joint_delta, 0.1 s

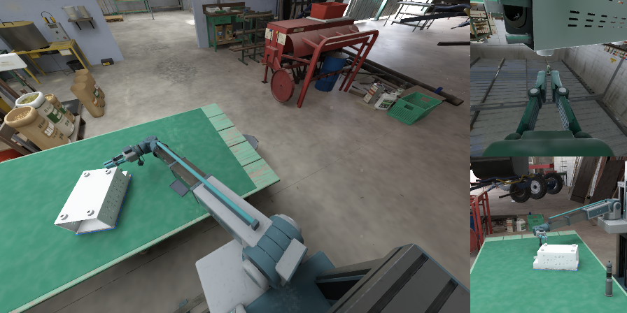R joints -18 81 164 164 90 -84 76, 742 466 183, -21 98 -2, -97 -21 -9, 6. Torso joints 580. Base. Head -28 50. Camera 23 133 806, 57 -31 -76, -47 -88 0

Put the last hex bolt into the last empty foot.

R492488504504531513532494 B500500500
